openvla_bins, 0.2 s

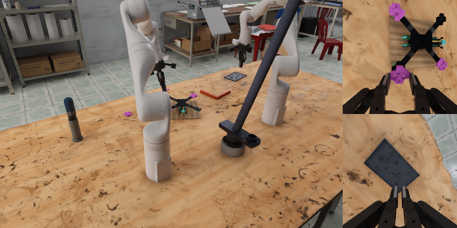R 481 -347 1702, 0 86 51, 0 -51 86, 7. L -41 -147 1354, 25 93 28, 2 29 -96, 41. Camera 1433, 0 -86 -52

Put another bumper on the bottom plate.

128 128 128 128 128 128 26 130 132 130 128 128 128 92
